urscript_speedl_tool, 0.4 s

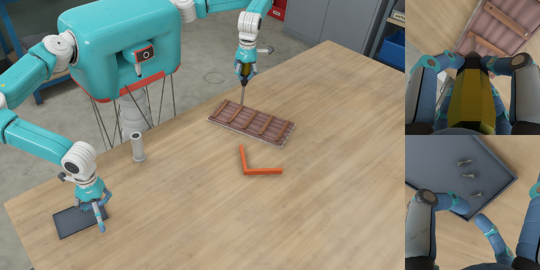R -325 873 624, 0 100 0, 90 0 43, 12, tips 0 -13 111, 93 0 111, 0 13 111, -96 0 109. L 161 733 1130, 0 100 0, 72 0 -70, 27, tips 0 21 120, 21 0 121, 0 -19 120, -19 0 120. Base. Camera 903, 0 68 73, 100 0 0

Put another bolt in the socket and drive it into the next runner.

speedl(in_tool([0.000, 0.000, 0.000, 0.00, 0.00, 0.00]), a=5) # right
rq_move(230) # right
set_thumb([0.000, 0.000, 0.000]) # right
set_index([0.000, 0.000, 0.000]) # right
set_middle([0.000, 0.000, 0.000]) # right
set_ring([0.000, 0.000, 0.000]) # right
speedl(in_tool([0.000, -0.001, 0.013, 0.00, 0.00, 0.00]), a=5) # left
rq_move(232) # left
set_thumb([0.000, 0.000, 0.000]) # left
set_index([0.000, 0.000, 0.000]) # left
set_middle([0.000, 0.000, 0.000]) # left
set_ring([0.000, 0.000, 0.000]) # left
set_base([0.000, 0.000, 0.000])
